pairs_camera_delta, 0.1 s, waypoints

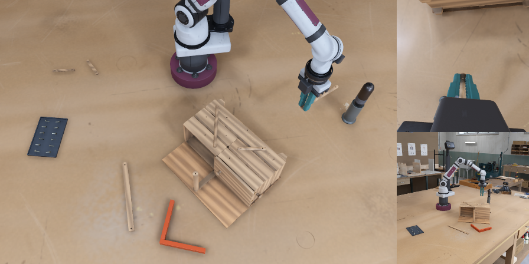R 316 -82 1105, 2 49 87, -54 -73 43, 10. Camera 1090, -1 -49 -87

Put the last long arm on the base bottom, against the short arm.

position x=-61 y=+46 z=-24 rotation rx=-0.5 ry=+4.2 rz=+9.1 grip=-3
